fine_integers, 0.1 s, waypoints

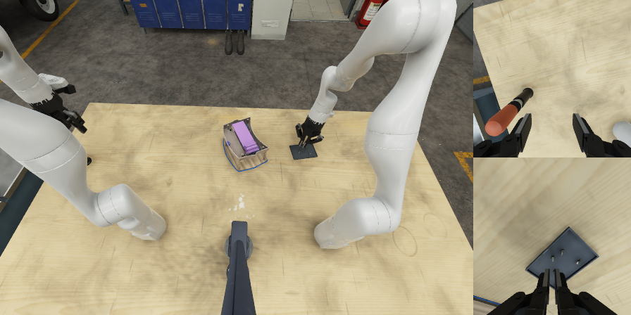R 449 -278 55, -17 11 -98, -59 -81 1, 7. L 344 603 250, 1 0 -100, -23 -97 0, 60. Camera -93 3 810, 51 2 -86, 5 -100 0
44889,-27784,5538,-29187,9503,3016,730,34354,60282,24960,-31190,3614,-108,6037

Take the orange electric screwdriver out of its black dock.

44866,-27813,5586,-29189,9504,3019,865,33511,67138,25810,-31242,2231,-67,6037
